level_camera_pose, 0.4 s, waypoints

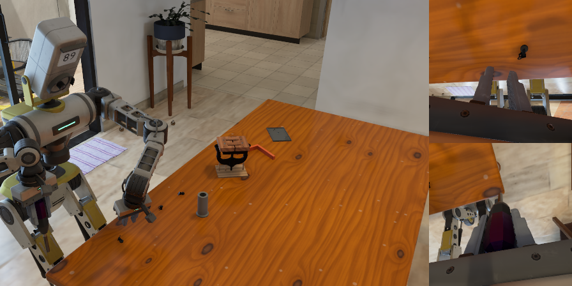R -467 768 961, 1 100 0, -54 0 -84, 32. L -259 919 1142, -24 91 34, -81 0 -58, 22. Base. Camera 993, 2 47 88, 100 -3 0
R383692490501600500446500416032 L435730536476591534419500442022 B500500500

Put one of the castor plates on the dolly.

R383692491500600500445501416022 L431733527468589532428499430022
